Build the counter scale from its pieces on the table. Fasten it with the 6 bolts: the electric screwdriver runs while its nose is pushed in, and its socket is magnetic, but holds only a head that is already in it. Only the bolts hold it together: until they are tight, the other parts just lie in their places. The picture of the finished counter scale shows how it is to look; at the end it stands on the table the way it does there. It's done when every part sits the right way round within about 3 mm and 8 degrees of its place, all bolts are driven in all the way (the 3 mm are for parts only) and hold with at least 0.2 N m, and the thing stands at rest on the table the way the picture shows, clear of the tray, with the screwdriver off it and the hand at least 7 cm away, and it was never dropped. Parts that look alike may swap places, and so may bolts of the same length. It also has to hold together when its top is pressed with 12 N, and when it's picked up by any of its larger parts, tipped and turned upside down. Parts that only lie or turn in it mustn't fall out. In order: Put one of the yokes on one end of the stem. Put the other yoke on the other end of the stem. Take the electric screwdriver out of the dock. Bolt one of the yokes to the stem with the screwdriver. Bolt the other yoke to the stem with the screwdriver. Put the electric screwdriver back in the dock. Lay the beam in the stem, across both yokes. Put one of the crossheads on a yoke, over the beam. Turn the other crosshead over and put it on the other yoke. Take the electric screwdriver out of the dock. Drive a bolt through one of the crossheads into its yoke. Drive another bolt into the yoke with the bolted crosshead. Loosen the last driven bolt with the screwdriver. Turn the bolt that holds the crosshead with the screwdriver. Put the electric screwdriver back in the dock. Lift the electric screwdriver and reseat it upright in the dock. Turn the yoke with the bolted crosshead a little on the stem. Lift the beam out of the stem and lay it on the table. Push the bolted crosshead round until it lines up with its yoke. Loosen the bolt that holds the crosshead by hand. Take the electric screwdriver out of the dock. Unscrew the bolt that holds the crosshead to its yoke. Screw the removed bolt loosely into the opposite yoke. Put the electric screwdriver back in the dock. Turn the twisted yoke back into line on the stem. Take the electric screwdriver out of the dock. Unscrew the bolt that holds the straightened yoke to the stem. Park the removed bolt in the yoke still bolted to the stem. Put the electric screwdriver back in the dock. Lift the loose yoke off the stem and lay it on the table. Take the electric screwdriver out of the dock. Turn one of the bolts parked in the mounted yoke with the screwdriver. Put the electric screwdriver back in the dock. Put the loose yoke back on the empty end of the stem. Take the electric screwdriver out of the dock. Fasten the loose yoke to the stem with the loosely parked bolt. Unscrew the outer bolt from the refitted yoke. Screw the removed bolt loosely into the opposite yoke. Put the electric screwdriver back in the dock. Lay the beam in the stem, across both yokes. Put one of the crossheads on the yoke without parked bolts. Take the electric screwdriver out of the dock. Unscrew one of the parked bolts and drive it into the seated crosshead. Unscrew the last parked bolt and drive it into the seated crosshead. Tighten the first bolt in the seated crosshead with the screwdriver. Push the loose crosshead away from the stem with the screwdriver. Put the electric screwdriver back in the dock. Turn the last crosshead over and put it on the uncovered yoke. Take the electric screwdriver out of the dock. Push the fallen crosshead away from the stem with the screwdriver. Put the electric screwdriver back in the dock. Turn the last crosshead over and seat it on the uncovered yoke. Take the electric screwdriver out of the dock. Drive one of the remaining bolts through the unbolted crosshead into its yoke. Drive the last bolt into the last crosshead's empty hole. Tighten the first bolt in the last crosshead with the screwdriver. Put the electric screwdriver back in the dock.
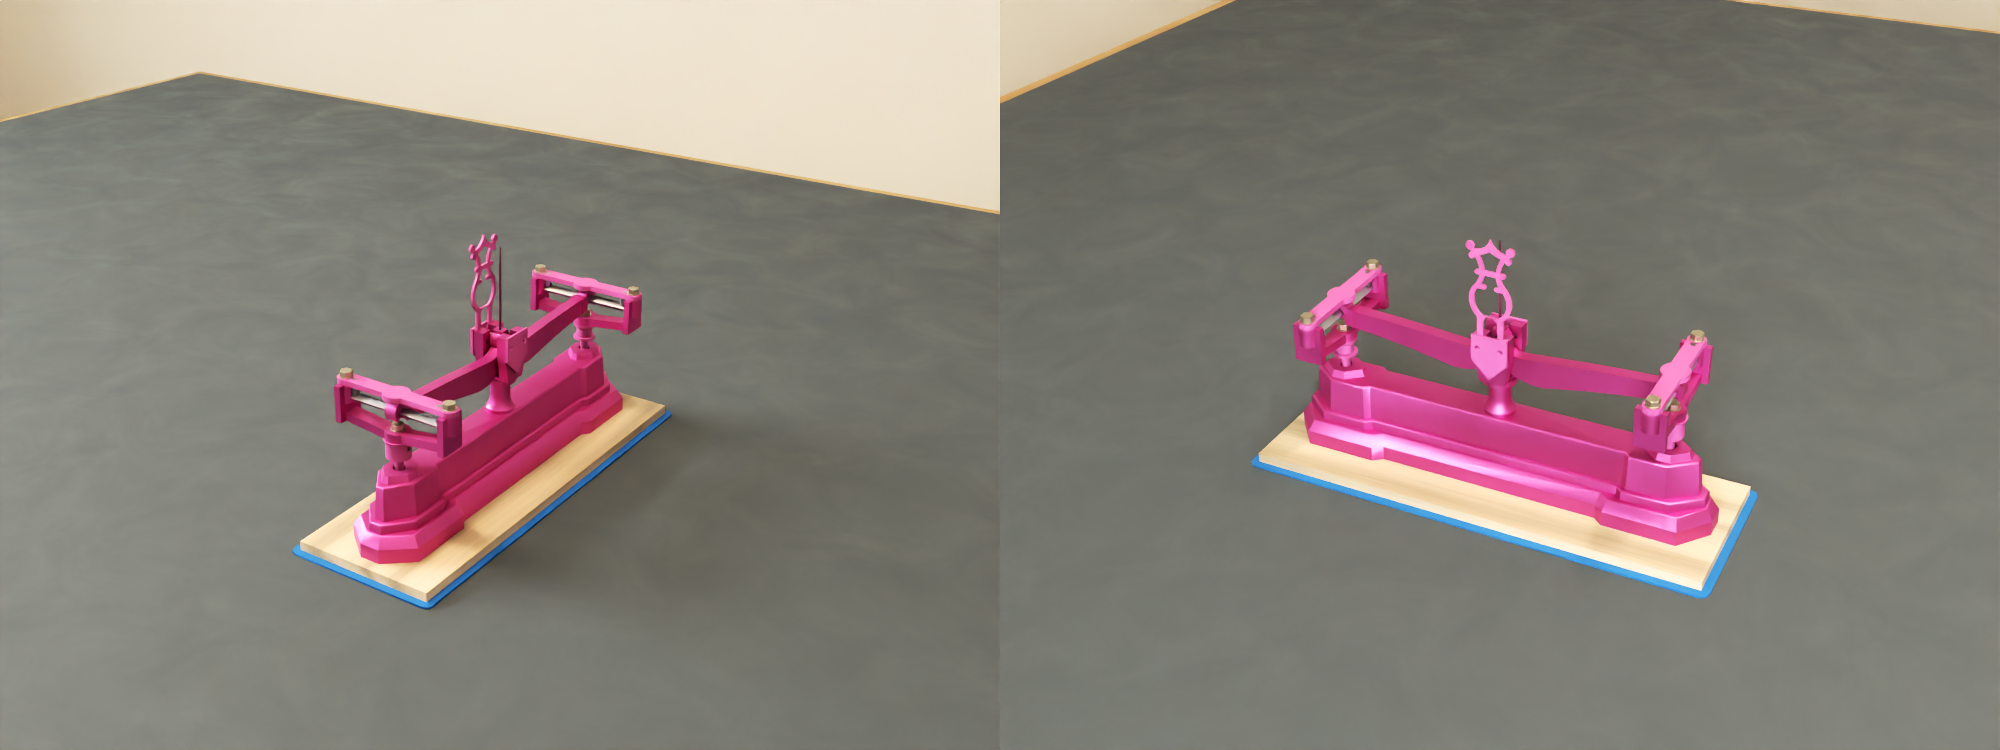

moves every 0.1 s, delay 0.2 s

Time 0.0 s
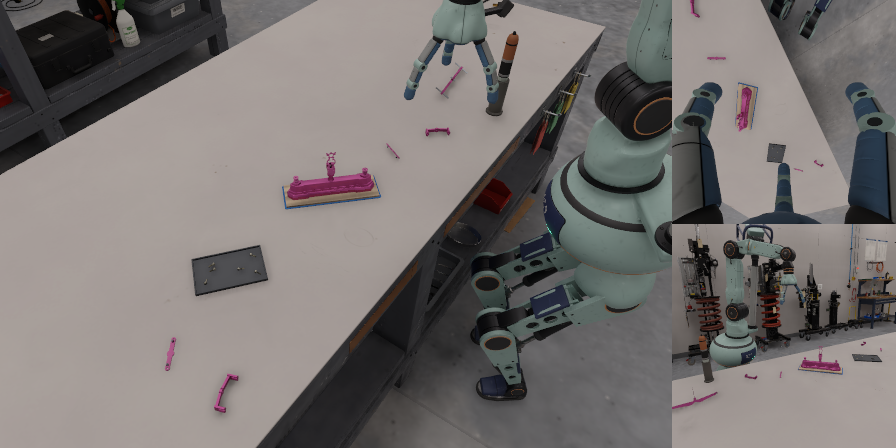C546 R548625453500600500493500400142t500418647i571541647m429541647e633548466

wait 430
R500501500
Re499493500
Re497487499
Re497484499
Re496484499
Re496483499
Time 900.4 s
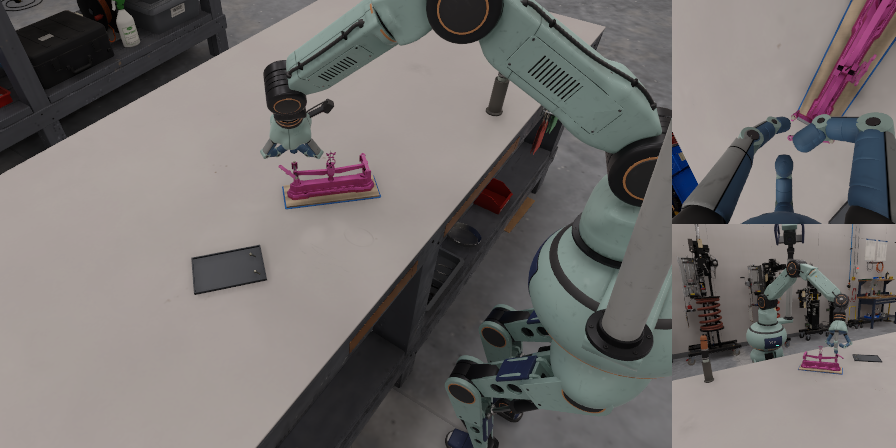C546 R473682478498590544495544410010t500500647i517509608m483510608e545579431

R499494502494528511500
R500495502494530511500
R500496501493531510500
R499495501493532509500
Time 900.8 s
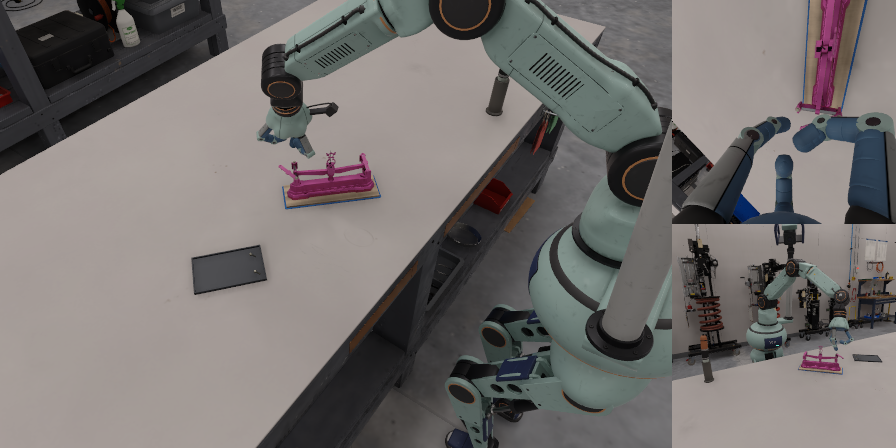C546 R473679479500593537453532418010t500500647i517509608m483510608e546579433

R500495501492532509500
R500494501492532508500
R500494501492532507500
R500496501492532507500
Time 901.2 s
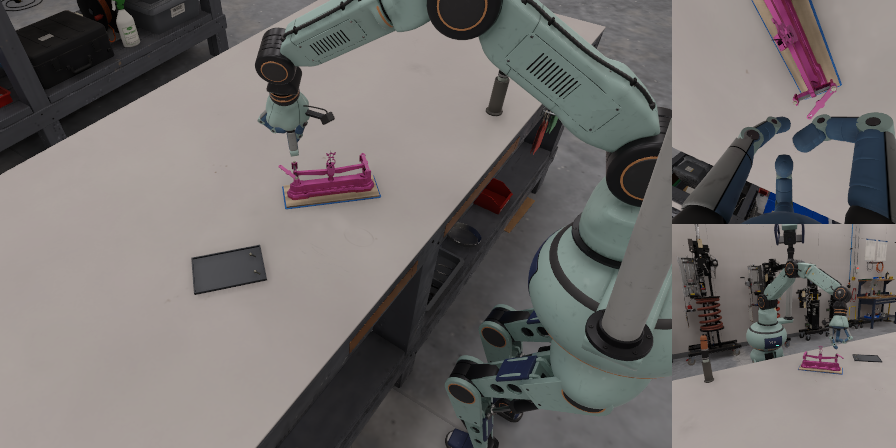C546 R473677479502597525416515449010t500500647i517509608m483510608e546580436

R500496501492532506500
R500495501491532505500
R500495502491531505500
R500496502492528504500
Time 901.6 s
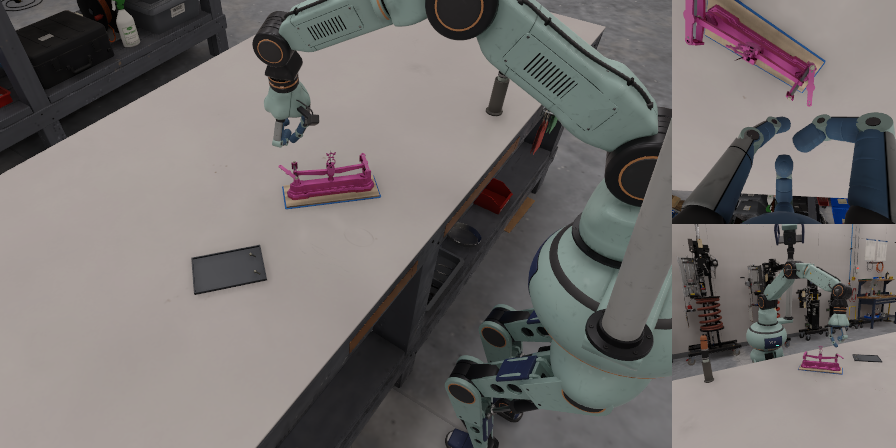C546 R473675479503599512400503495010t500500647i517509608m483510608e546582439

R500497501493523503500
R500498501495516502500
R500498500497510501500
hold
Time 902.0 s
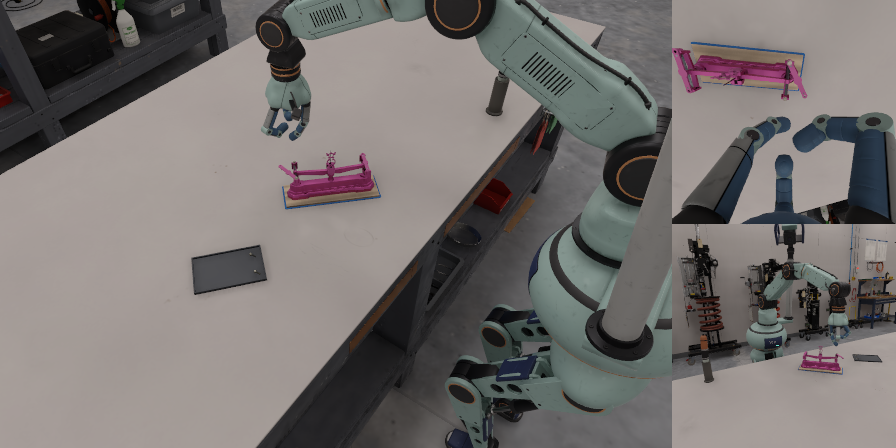C546 R472673479500600501404500530010t500500647i517509608m483510608e547583442

R500500500499501500500
hold
hold
hold
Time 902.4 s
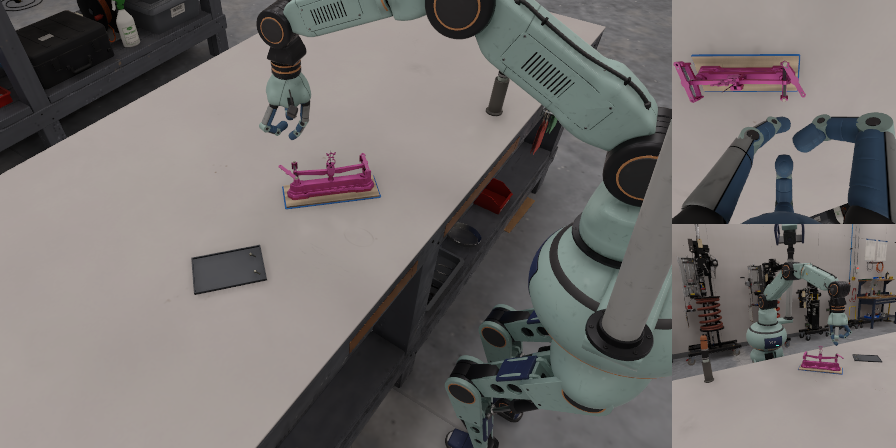C546 R472673479500600499406500534010t500500647i517509608m483510608e547583443

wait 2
Rt500499500i500500501m500500501
Rt500488504i503502511m497501511
Rt500461508i517510531m483510531
Rt500436504i540523537m460523537
Rt500441497i548528524m453527524
Rt500457492i533519508m467519508
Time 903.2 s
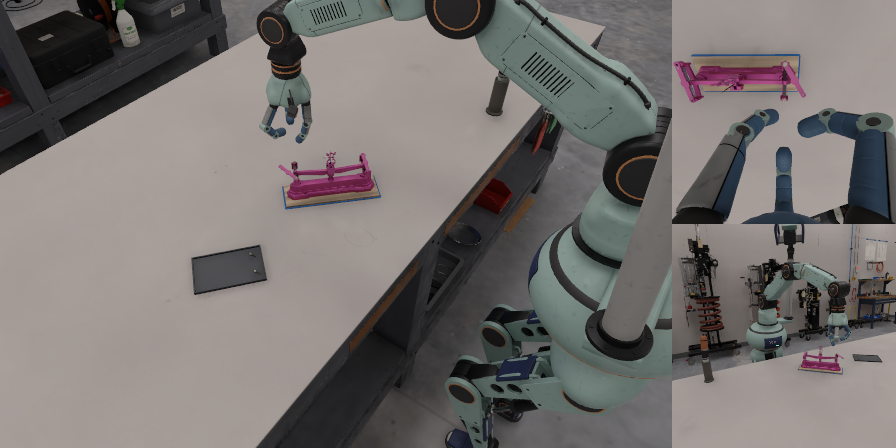C546 R472673479500600499406500534063t500461655i534520640m465520640e547583443

Ri518510498m482510498
Rm493504498
hold
hold
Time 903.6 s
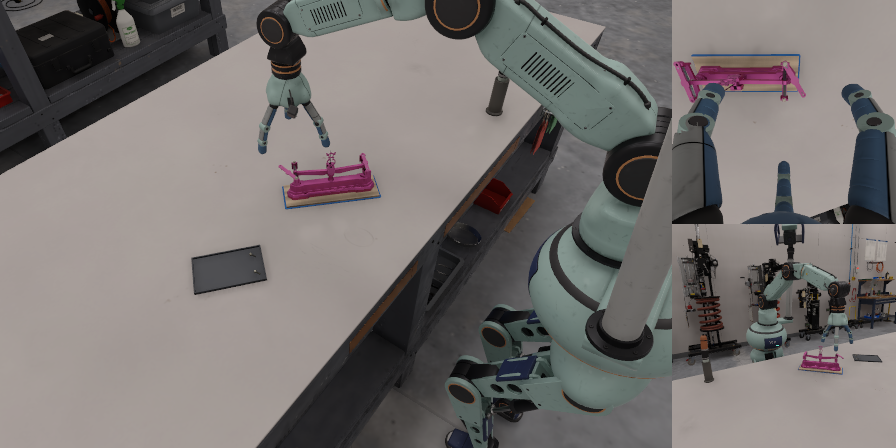C546 R472673479500600499406500534142t500419648i569539647m431540647e547583443

Rt500500499
hold
Rt500504500i497499501m502499501
Rt500508503i488494504m512493504
Rt500518505i475486506m526485506
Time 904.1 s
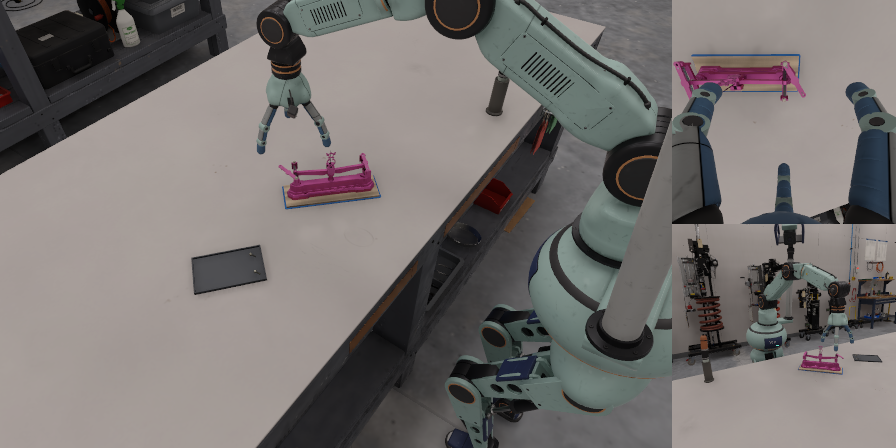C546 R472673479500600499406500534142t500419647i570540646m430540646e547583443

Rt500526504i464479503m536479503
Ri473484501m527485501
Rt500485495i520511495m480512495
hold
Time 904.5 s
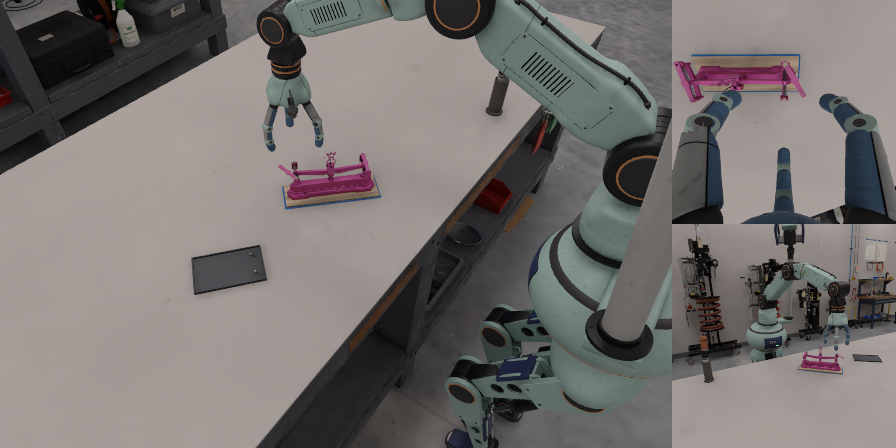C546 R472673479500600499406500534077t500445652i537521652m463521652e547583443

Rm474515495
hold
hold
hold
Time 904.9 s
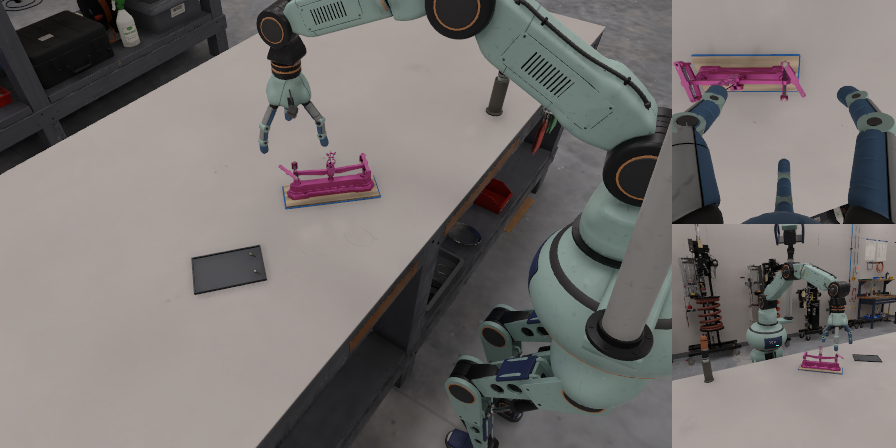C546 R472673479500600499406500534135t500423647i565537648m435538648e547583443

hold
hold
hold
R500501500t500509500i495497499m505497499
R500502500t500512500i491495499m510494499
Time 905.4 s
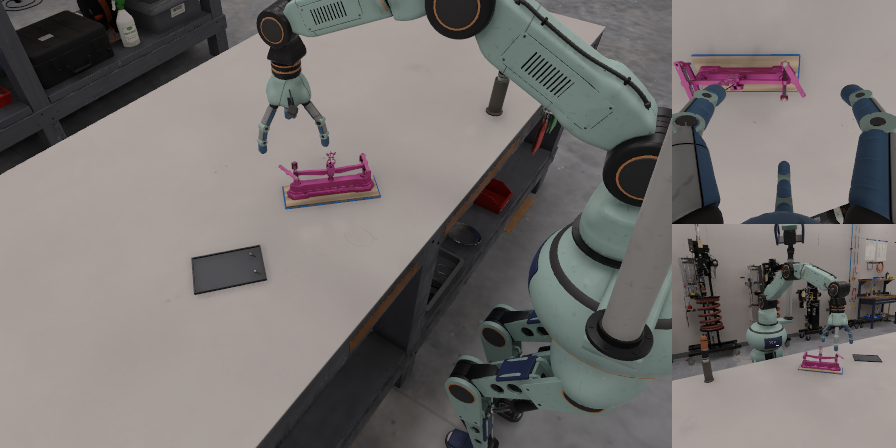C546 R472673479500600499406500534138t500422646i567538647m433539647e547583443

R500503500t500511500i490495500m510494500
R500504500t500507500i490494500m510494500
R500505500t500505500i489494500m511494500
R500507500t500504500i490494500m510494500
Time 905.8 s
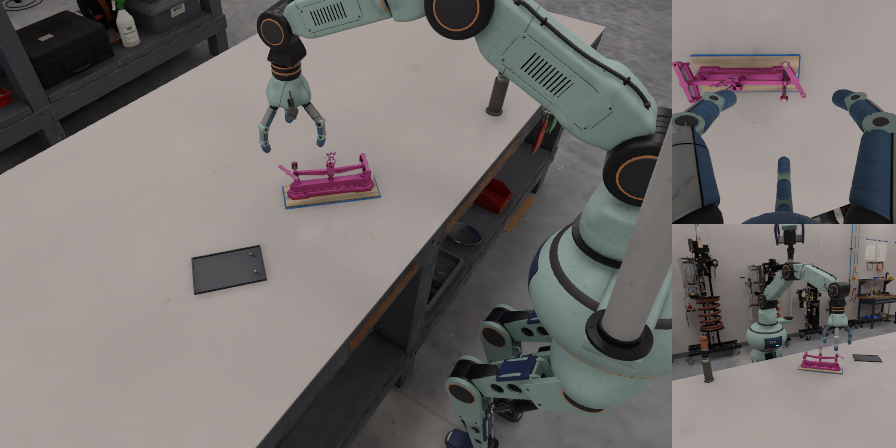C546 R472674479500600499406500534112t500436647i555532647m445532647e547584443

R499509501t500506500i490494500m511494500
R499512501t500507500i490494500m511494500
R500515500t500509500i490494496m510494496
R501516500t500509500i490494492m510494491
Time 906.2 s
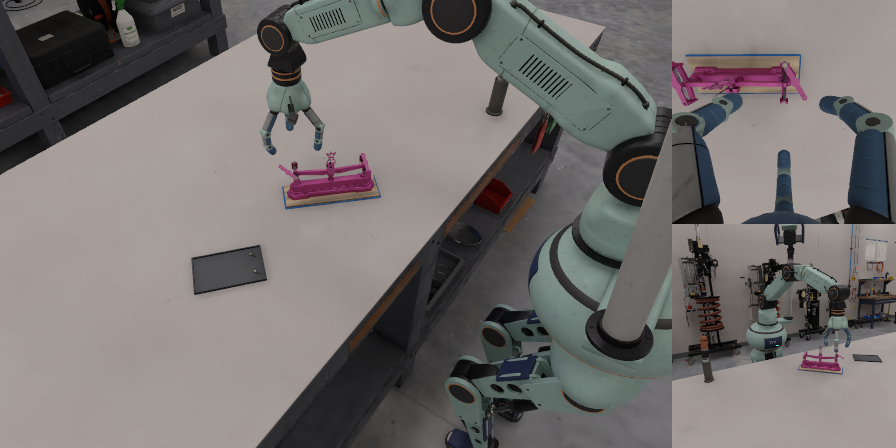C546 R472678479500600499406500534087t500443647i543525647m458524647e546586443

R500516500t500509500i488493487m511493487
R499514500t500511495i489494490m510494490
R499513500t500512491i490495494m510494495
R500509500t500512489i491495498m509495499
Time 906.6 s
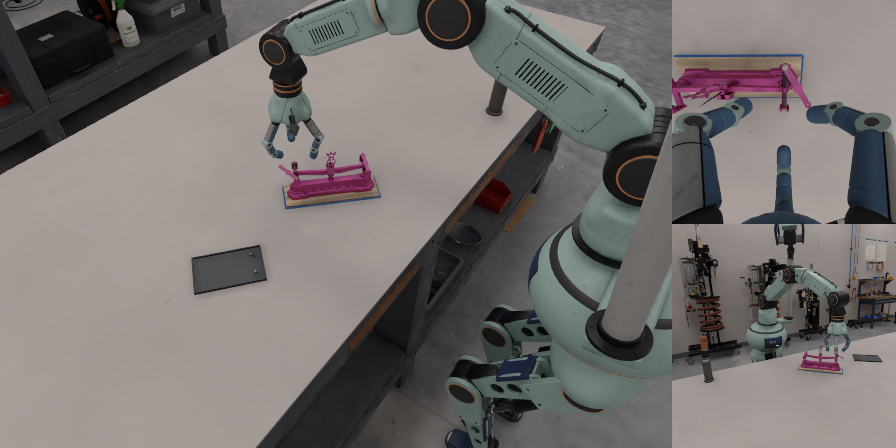C546 R472685479500600499406500534056t500455645i528516634m472516634e544589444

R500505500t500512491i491494500m509495500
Rt500509495i496497500m505497500
Rt500507498i496498500m504498500
Rt500505499
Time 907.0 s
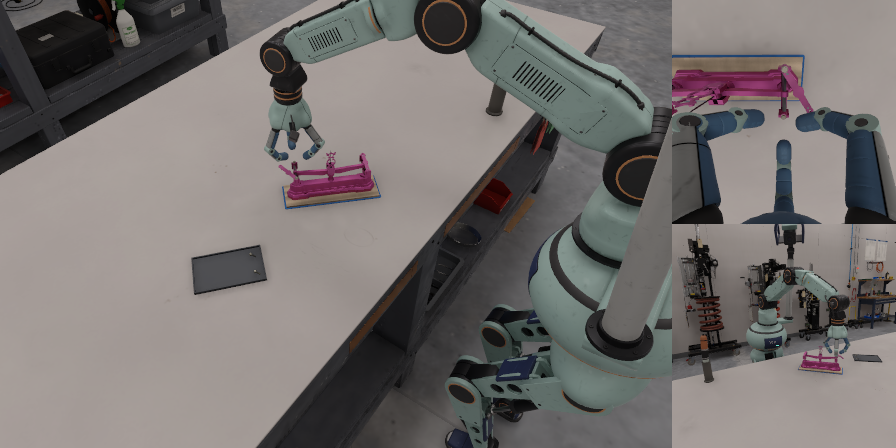C546 R472688479500600499406501534032t500470634i519510633m482510633e544590444

Rt500504500
Rt500506500
Rt500504499i498498498m503498498
Rt500506497i493496495m507496495
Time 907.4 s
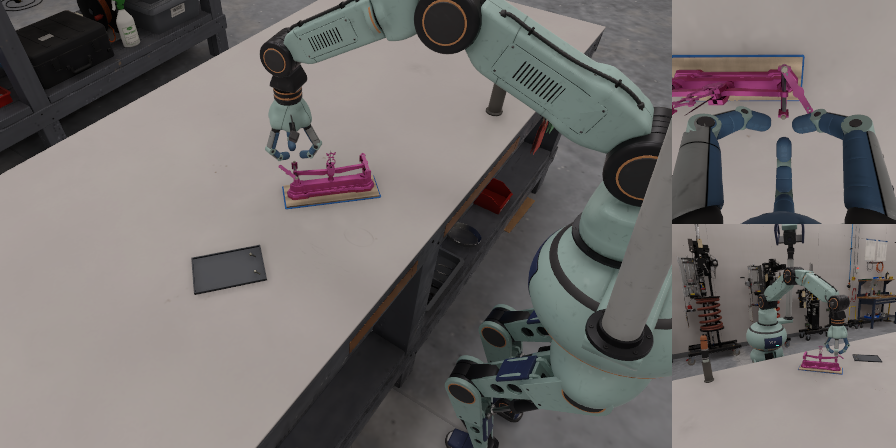C546 R472688479500600499406500534024t500476633i516509633m484509633e544590444

Rt500508495i489494492m511494492
Rt500506497i492495495m507496495
Rt500498503i506503504m494504504
Rt500496504
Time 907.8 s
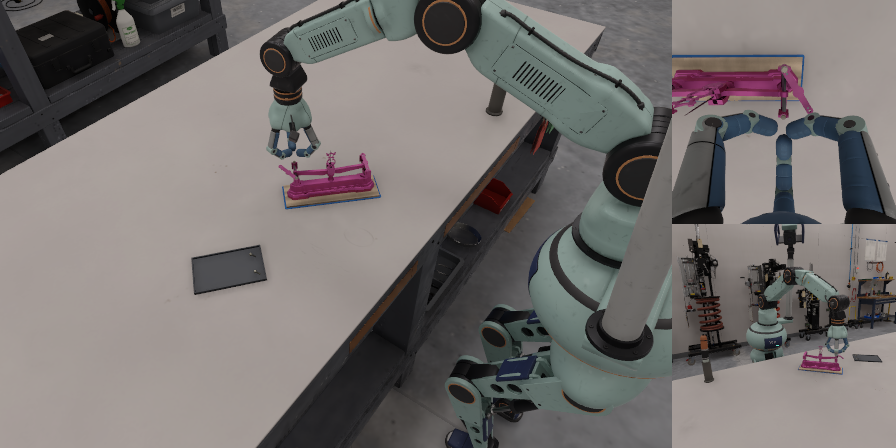C546 R472688479500600499406500534004t500486629i507504626m493504627e544590444

hold
Ri503502502
Rm499500501
hold
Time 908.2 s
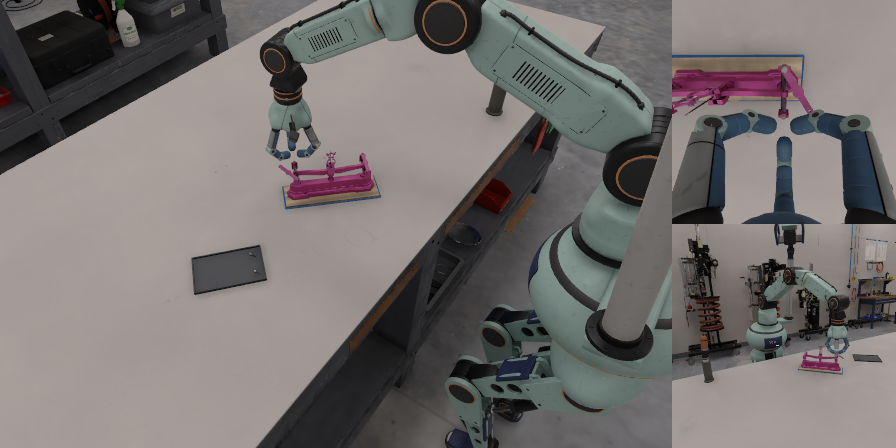C546 R472688479500600499406500534019t500482632i515508632m485509632e544590444

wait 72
R500502500
R500504500
R501507500
R501510500
R500510499
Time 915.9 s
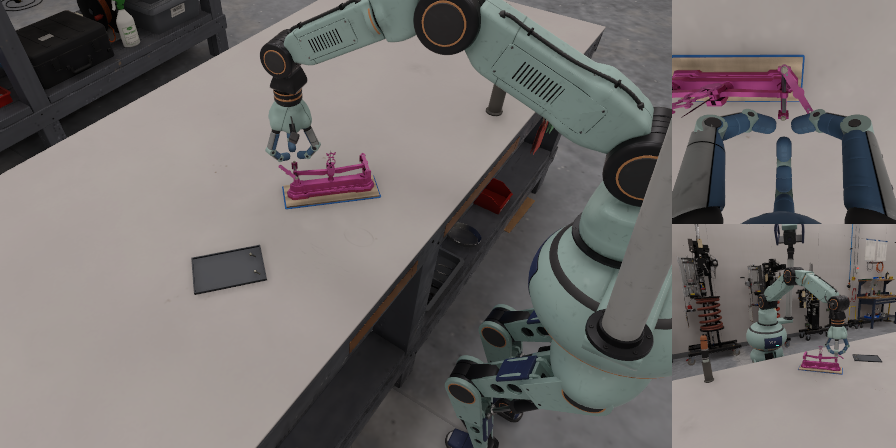C546 R472690479500600499406500534020t500482633i515509632m485509633e543591445

R500508499
R500506500
R500505500
R500503500
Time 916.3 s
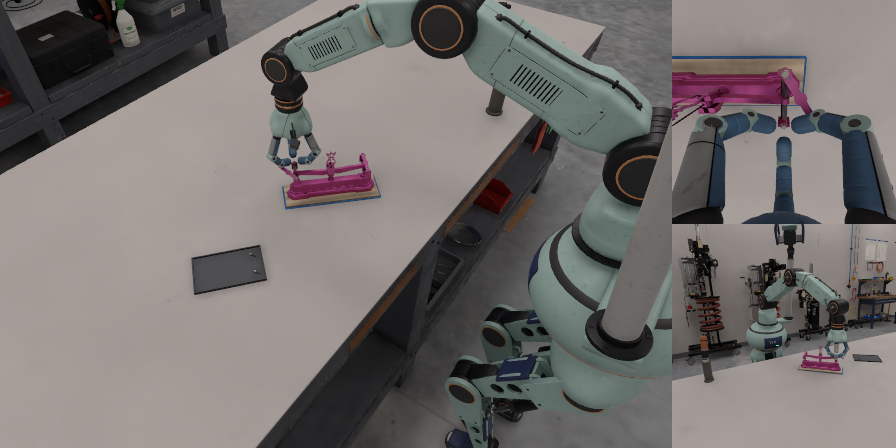C546 R472693479500600499406500534020t500482633i515509632m485509633e543593445

R500502500
R500502500
hold
hold
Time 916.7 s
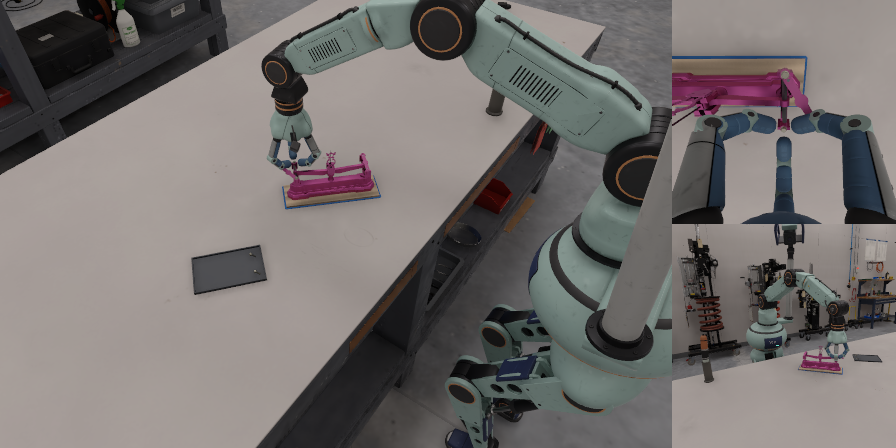C546 R472694479500600499406500534019t500482633i515509632m485509633e543593445

hold
Ri501501501
hold
hold
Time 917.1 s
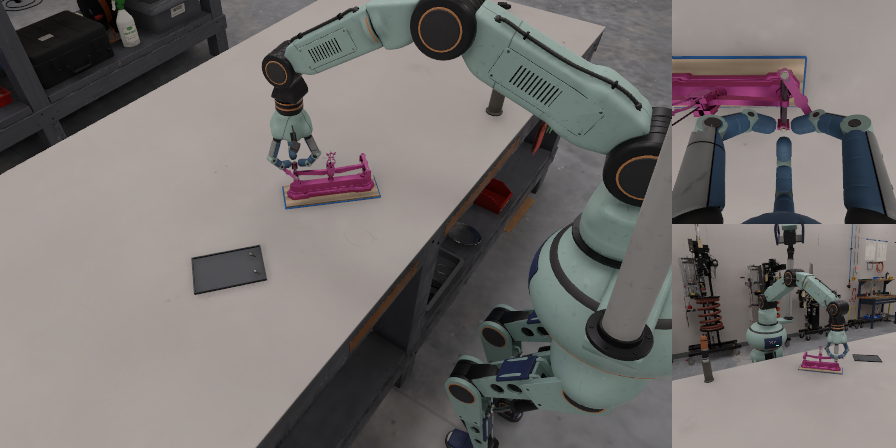C546 R472694479500600499406500534019t500482633i515508632m485509633e543593445

hold
hold
Ri501501502
Rt500503500i499500501m502499500
